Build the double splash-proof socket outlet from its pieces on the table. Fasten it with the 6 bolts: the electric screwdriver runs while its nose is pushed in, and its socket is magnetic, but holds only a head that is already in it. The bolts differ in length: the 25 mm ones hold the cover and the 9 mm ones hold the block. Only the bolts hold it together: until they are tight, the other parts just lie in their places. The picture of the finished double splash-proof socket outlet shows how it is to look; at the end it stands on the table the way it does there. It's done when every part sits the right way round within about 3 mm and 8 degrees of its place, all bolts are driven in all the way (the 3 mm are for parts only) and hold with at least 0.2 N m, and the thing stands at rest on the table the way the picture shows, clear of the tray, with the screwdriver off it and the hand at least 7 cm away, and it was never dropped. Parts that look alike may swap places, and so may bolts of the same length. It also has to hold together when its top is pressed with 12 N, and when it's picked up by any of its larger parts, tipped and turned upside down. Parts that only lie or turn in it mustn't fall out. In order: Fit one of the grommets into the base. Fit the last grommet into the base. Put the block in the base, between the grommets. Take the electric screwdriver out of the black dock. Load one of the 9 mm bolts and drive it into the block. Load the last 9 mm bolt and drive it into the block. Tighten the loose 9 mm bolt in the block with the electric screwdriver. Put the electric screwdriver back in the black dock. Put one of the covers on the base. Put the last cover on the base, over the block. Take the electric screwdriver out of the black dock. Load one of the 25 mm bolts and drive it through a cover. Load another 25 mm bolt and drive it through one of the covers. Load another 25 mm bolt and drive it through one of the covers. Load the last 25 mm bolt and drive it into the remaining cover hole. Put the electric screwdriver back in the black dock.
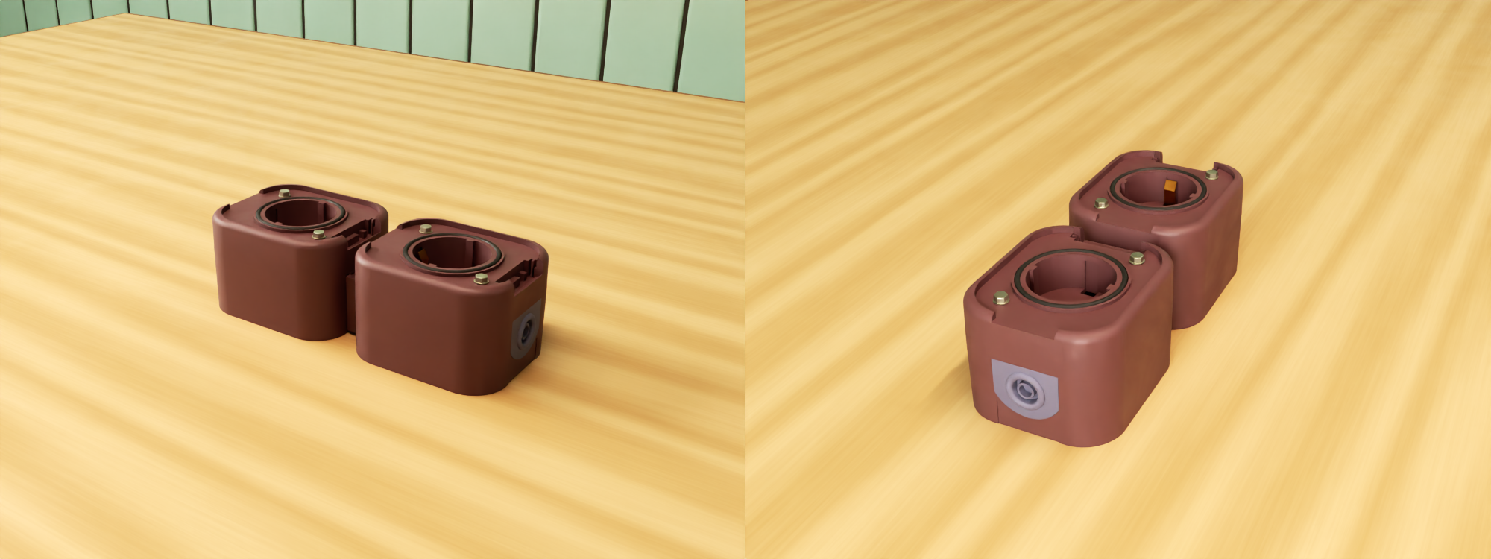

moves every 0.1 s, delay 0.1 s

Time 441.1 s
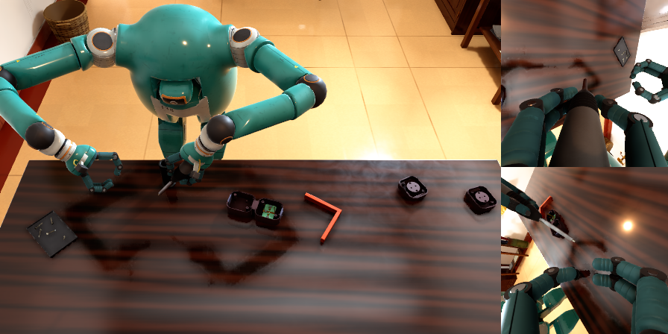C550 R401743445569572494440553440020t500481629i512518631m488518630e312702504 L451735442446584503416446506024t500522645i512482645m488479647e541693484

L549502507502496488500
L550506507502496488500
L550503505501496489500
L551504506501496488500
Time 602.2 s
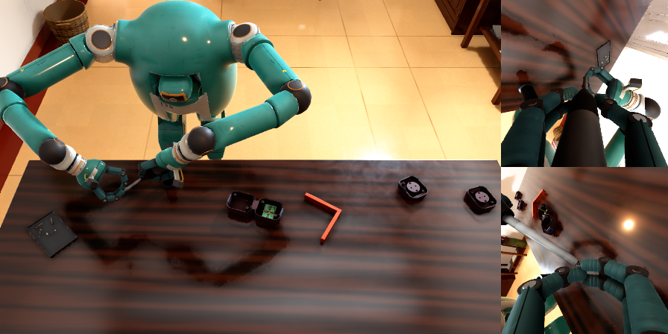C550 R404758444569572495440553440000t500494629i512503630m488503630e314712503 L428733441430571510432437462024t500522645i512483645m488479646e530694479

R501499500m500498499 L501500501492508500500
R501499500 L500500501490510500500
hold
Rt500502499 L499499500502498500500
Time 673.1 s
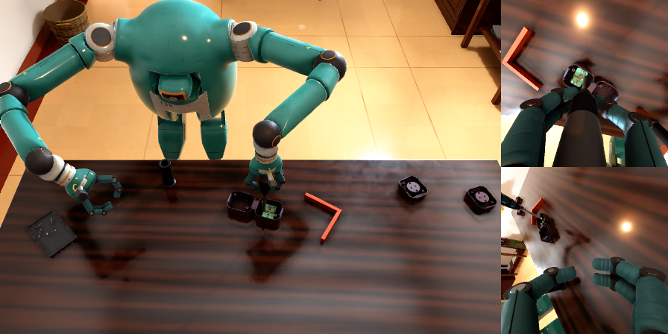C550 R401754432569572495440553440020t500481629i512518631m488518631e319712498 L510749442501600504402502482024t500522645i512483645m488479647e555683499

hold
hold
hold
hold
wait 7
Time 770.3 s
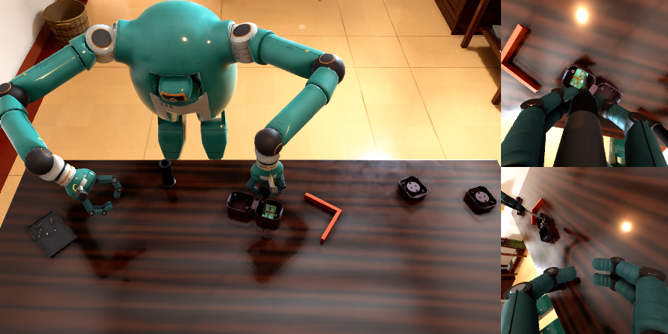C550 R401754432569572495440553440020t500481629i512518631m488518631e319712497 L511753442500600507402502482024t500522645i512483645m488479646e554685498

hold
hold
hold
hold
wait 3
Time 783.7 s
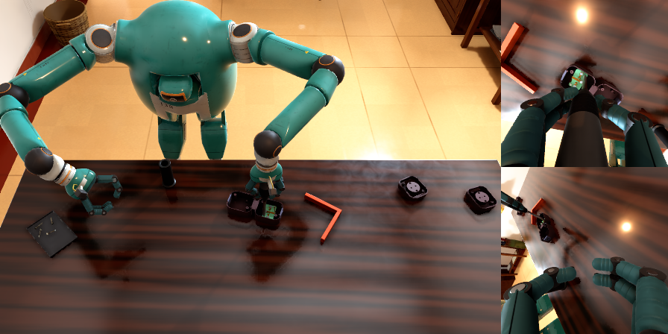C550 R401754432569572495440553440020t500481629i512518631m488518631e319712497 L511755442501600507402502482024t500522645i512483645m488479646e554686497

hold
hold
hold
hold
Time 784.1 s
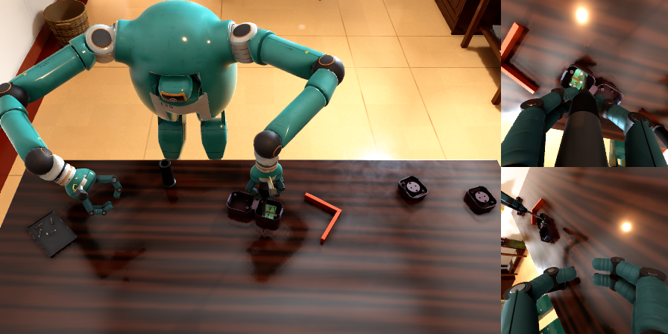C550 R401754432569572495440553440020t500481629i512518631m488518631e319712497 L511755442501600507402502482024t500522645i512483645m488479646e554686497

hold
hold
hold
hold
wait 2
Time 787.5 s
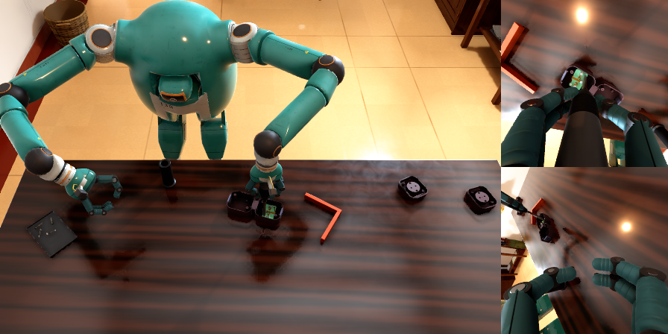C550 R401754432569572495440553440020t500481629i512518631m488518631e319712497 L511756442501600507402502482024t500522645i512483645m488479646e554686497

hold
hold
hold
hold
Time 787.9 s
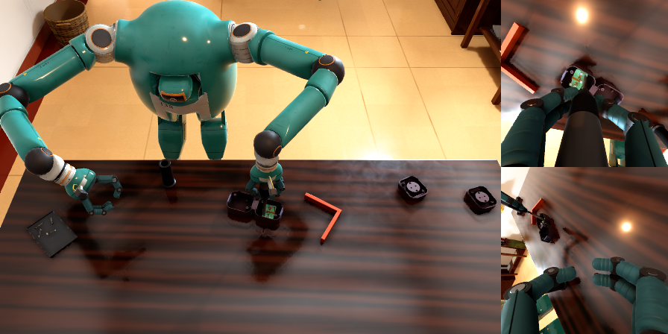C550 R401754432569572495440553440020t500481629i512518631m488518631e319712497 L511756442501600507402502482024t500522645i512483645m488479646e554686497

hold
hold
hold
hold
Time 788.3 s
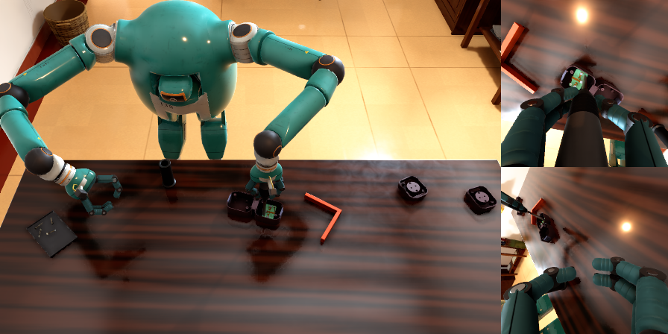C550 R401754432569572495440553440020t500481629i512518631m488518631e319712497 L511756442501600507402502482024t500522645i512483645m488479646e554686497

hold
hold
hold
hold
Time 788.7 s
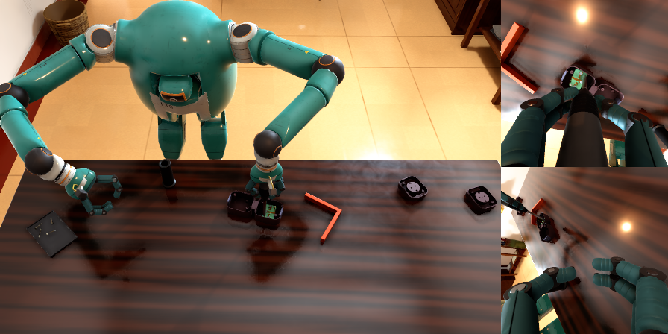C550 R401754432569572495440553440020t500481629i512518631m488518631e319712497 L511756442501600507402502482024t500522645i512483645m488479646e554686497

hold
hold
hold
hold
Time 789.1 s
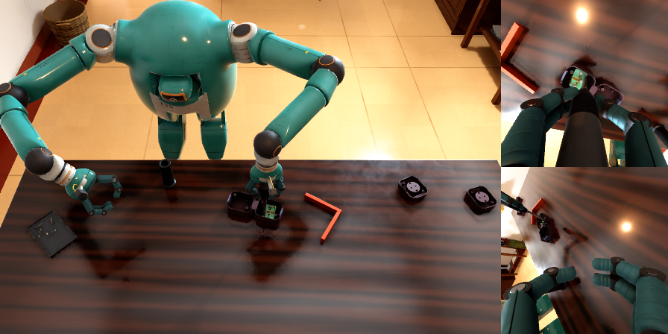C550 R401754432569572495440553440020t500481629i512518631m488518631e319712497 L511756442501600507402502482024t500522645i512483645m488479646e554686497

Li500511496
hold
hold
hold
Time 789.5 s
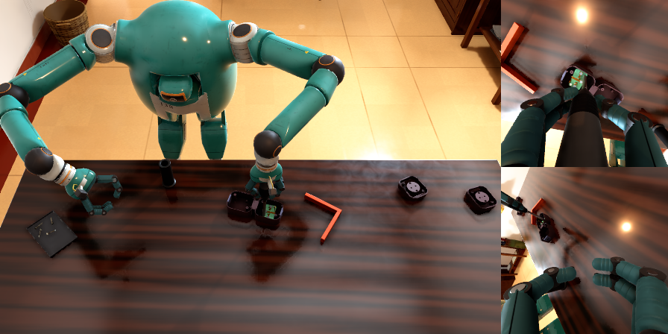C550 R401754432569572495440553440020t500481629i512518631m488518631e319712497 L511756442501600507402502482024t500522645i512483645m488479646e554686497

hold
hold
hold
hold
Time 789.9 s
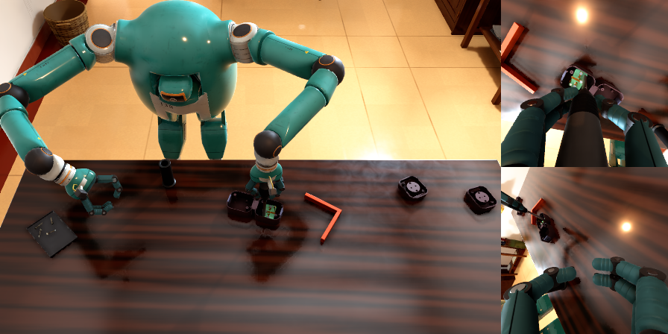C550 R401754432569572495440553440020t500481629i512518631m488518631e319712497 L511756442501600507402502482024t500522645i512483645m488479646e554686497

hold
hold
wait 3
Lt500481492
hold
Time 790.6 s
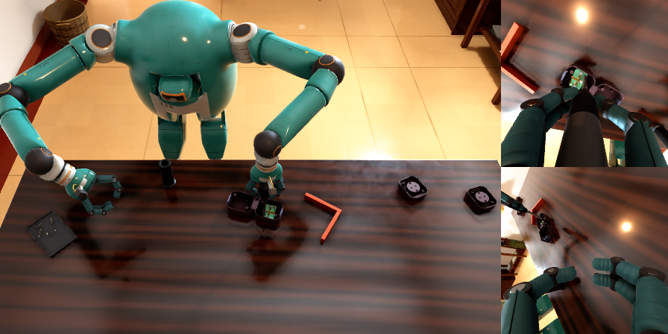C550 R401754432569572495440553440020t500481629i512518631m488518631e319712497 L511756442501600507402502482024t500522645i512483645m488479646e554686497

L500501500
L500500500
L500498499
L500496499
L500495499
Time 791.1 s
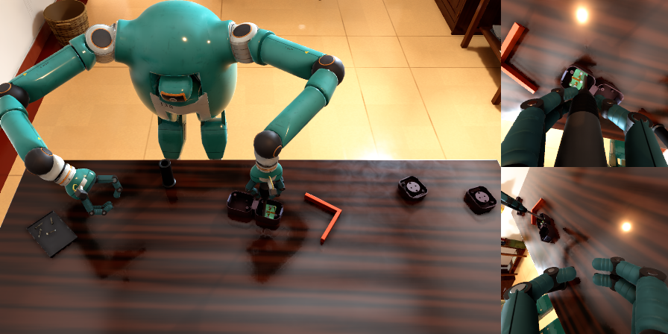C550 R401754432569572495440553440020t500481629i512518631m488518631e319712497 L511755442501600507402502482024t500522645i512483645m488479647e554686497

hold
L500500500
L500503500
L500503500
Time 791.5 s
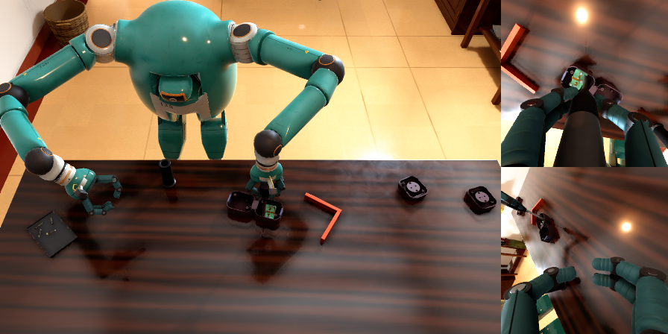C550 R401754432569572495440553440020t500481629i512518631m488518631e319712497 L511755441500600507402502482024t500522645i512483645m488479647e554686497

L499502500
L499502500
L499503500t500482493i500512496
hold
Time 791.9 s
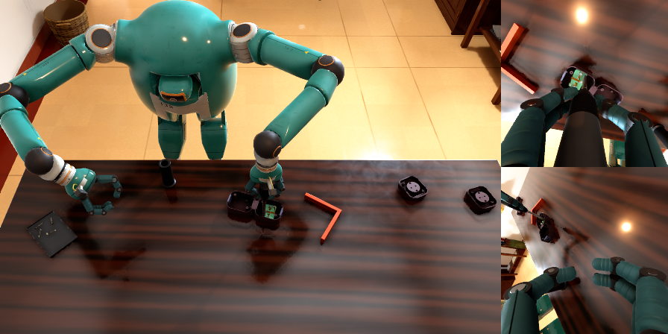C550 R401754432569572495440553440020t500481629i512518631m488518631e319712497 L511755441501600507402502482024t500522645i512483645m488479647e554686497

hold
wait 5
L500501500
L500498500
L501496500
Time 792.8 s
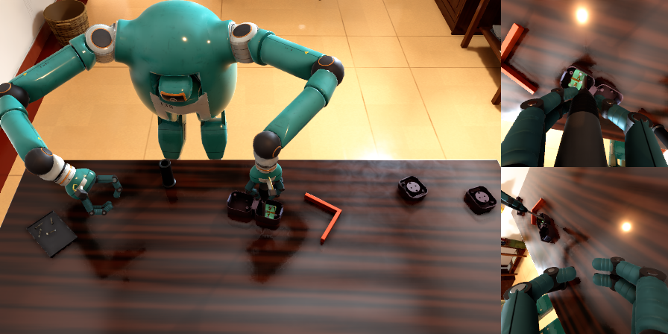C550 R401754432569572495440553440020t500481629i512518631m488518631e319712497 L510755441501600507402502482024t500522645i512483645m488479647e554686497

L501493500
L501492500
L501495500
hold
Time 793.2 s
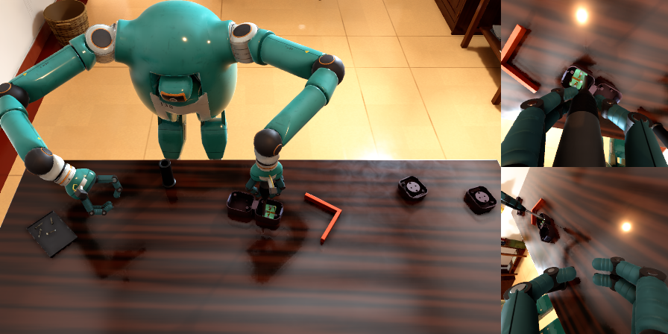C550 R401754432569572495440553440020t500481629i512518631m488518631e319712497 L511753441501600507402502482024t500522645i512483645m488479647e554685497

hold
hold
hold
hold
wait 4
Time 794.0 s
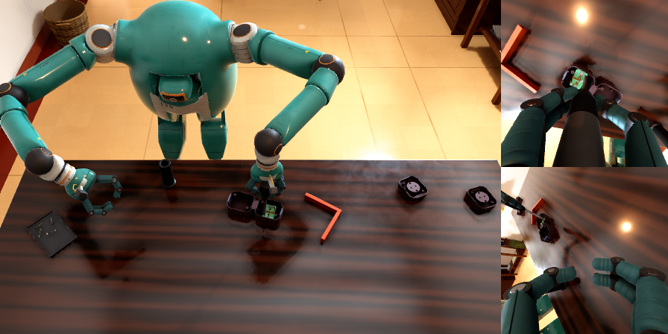C550 R401754432569572495440553440020t500481629i512518631m488518631e319712497 L511753441500600507402502482024t500522645i512483645m488479647e554685497

hold
hold
hold
hold
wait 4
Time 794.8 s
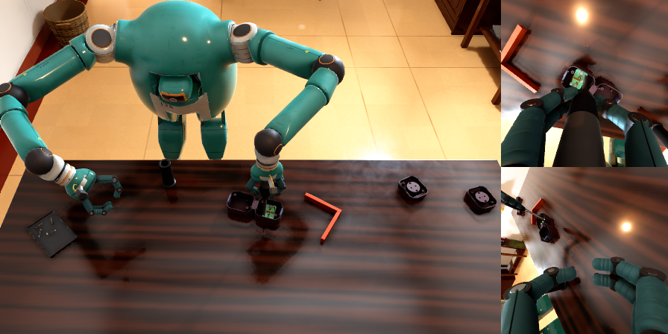C550 R401754432569572495440553440020t500481629i512518631m488518631e319712497 L511753441500600507402502482024t500522645i512483645m488479647e554685497

hold
hold
hold
hold
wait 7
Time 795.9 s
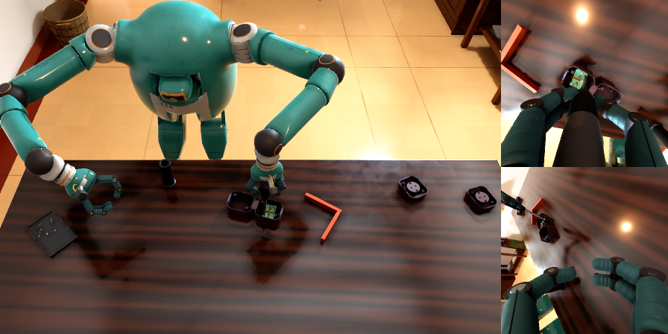C550 R401754432569572495440553440020t500481629i512518631m488518631e319712497 L511753441500600507402502482024t500522645i512483645m488479647e554685497

hold
hold
hold
hold
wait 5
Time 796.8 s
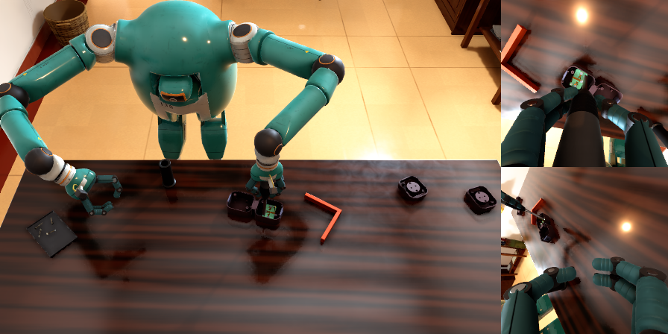C550 R401754432569572495440553440020t500481629i512518631m488518631e319712497 L511753441500600507402502482024t500522645i512483645m488479647e554685497

hold
hold
hold
Lm500516494
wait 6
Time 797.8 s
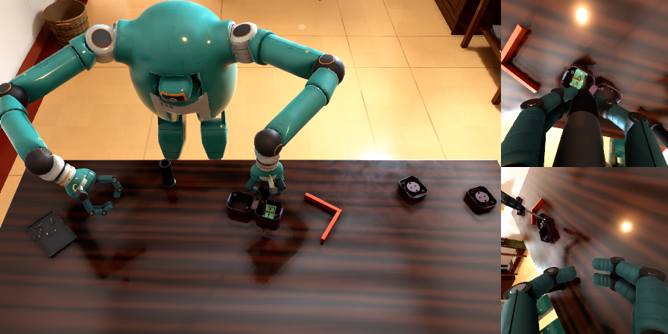C550 R401754432569572495440553440020t500481629i512518631m488518631e319712497 L511753441500600507402502482024t500522645i512483645m488479647e554685497

hold
hold
hold
hold
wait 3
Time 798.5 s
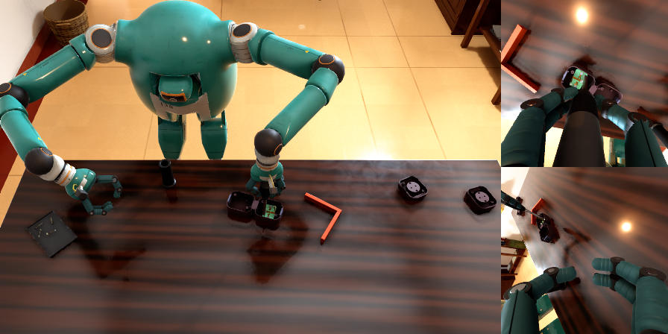C550 R401754432569572495440553440020t500481629i512518631m488518631e319712497 L511753441500600507402502482024t500522645i512483645m488479647e554685497

hold
hold
hold
hold
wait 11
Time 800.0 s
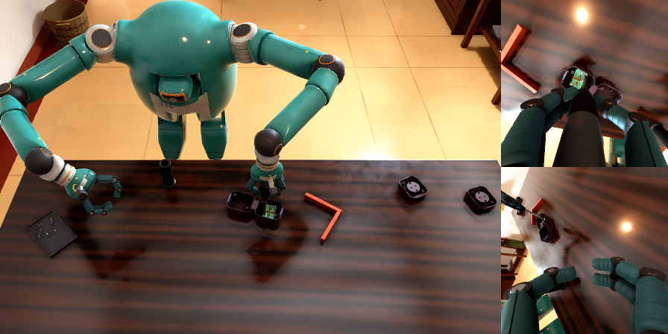C550 R401754432569572495440553440020t500481629i512518631m488518631e319712497 L511753441500600507402502482024t500522645i512483645m488479647e554685497

hold
hold
hold
hold
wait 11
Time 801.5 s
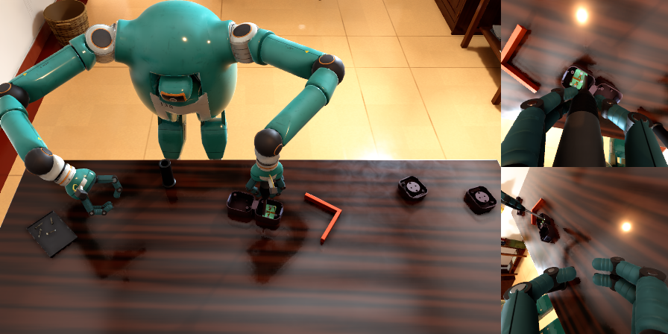C550 R401754432569572495440553440020t500481629i512518631m488518631e319712497 L511753441500600507402502482024t500522645i512483645m488479647e554685497

hold
hold
hold
hold
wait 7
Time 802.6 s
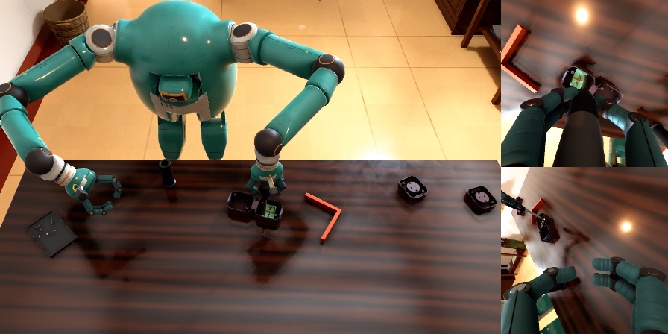C550 R401754432569572495440553440020t500481629i512518631m488518631e319712497 L511753441500600507402502482024t500522645i512483645m488479647e554685497

hold
hold
hold
hold
Li500513495
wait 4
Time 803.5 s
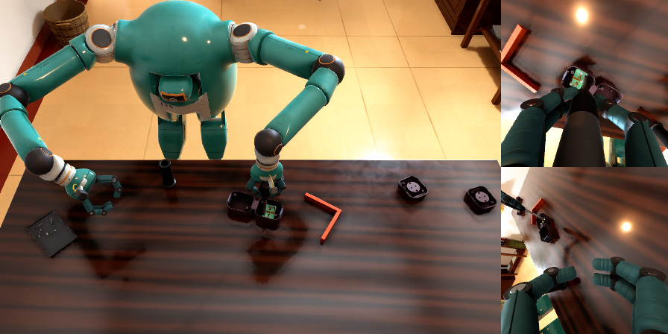C550 R401754432569572495440553440020t500481629i512518631m488518631e319712497 L511753441500600507402502482024t500522645i512483645m488479647e554685497

hold
hold
hold
hold
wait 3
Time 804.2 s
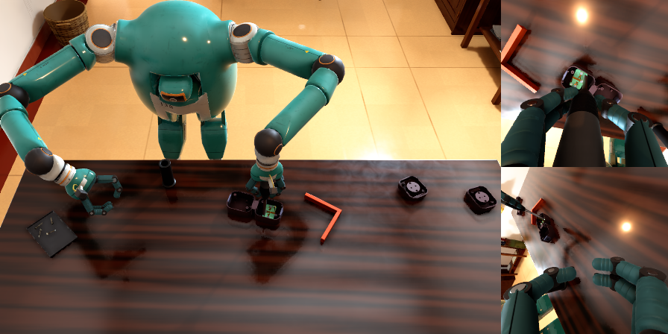C550 R401754432569572495440553440020t500481629i512518631m488518631e319712497 L511753441500600507402502482024t500522645i512483645m488479647e554685497

hold
hold
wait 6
Lt500483494
hold
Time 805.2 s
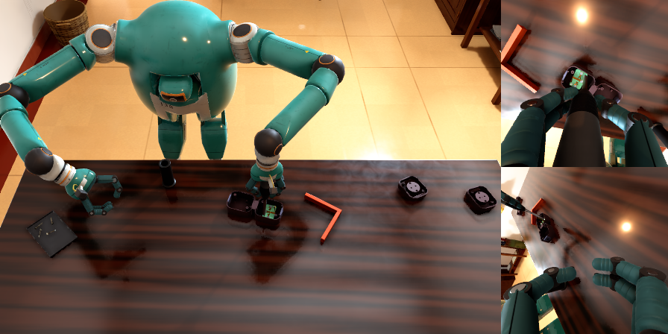C550 R401754432569572495440553440020t500481629i512518631m488518631e319712497 L511753441500600507402502482024t500522645i512483645m488479647e554685497

hold
hold
Lt500482493
hold
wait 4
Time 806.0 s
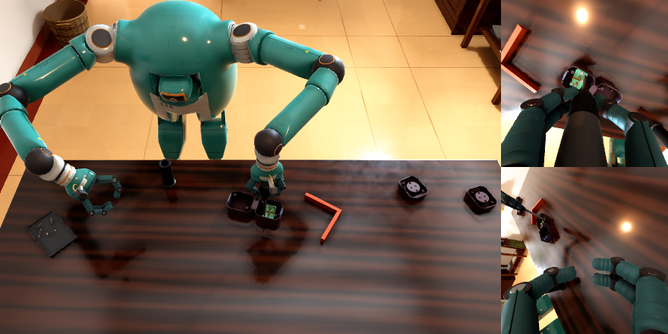C550 R401754432569572495440553440020t500481629i512518631m488518631e319712497 L511753441500600507402502482024t500522645i512483645m488479646e554685497

hold
hold
hold
hold
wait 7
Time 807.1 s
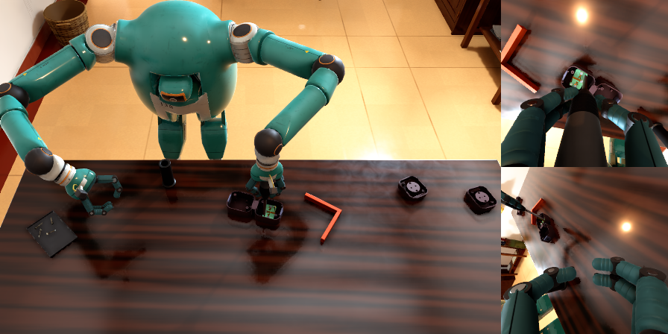C550 R401754432569572495440553440020t500481629i512518631m488518631e319712497 L511753441500600507402502482024t500522645i512483645m488479646e554685497

hold
hold
hold
hold
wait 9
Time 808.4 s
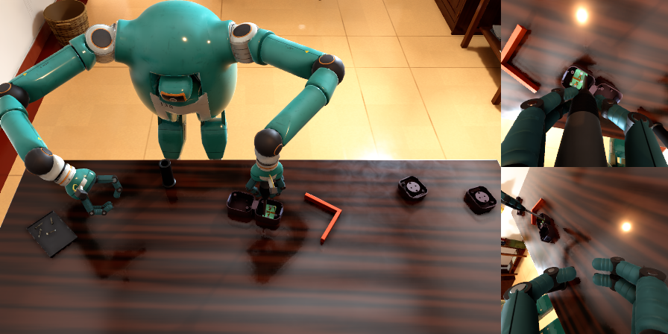C550 R401754432569572495440553440020t500481629i512518631m488518631e319712497 L511753441500600507402502482024t500522645i512483645m488479646e554685497

hold
hold
hold
hold
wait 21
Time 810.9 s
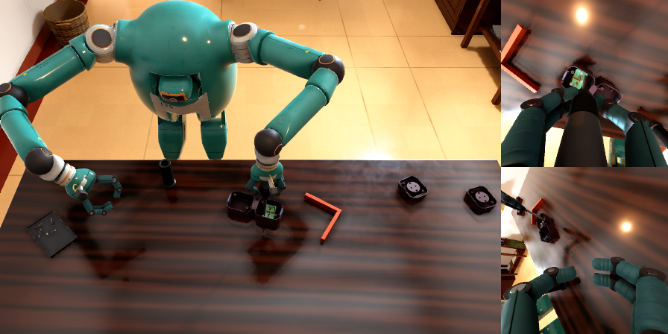C550 R401754432569572495440553440020t500481629i512518631m488518631e319712497 L511753441500600507402502482024t500522645i512483645m488479646e554685497

hold
hold
hold
hold
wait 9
